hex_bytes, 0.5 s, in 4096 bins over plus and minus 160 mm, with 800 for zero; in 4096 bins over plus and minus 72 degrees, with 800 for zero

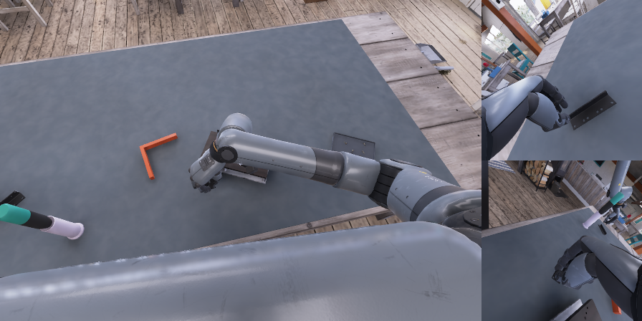R -95 636 242, 0 100 1, -88 0 -48, 0, tips 17 40 123, 24 54 124, 6 53 124, -14 43 56. L -764 626 151, 0 100 0, 82 0 -57, 10, tips 16 -33 124, 25 -60 124, 6 -60 124, -13 -40 66. Base. Camera 690, 0 89 46, 100 0 0

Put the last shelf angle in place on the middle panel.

5896BF6137F8801474FFF800800800800800800800800800800800800800800800800800800E52800800800800800800800800800800800800800800800
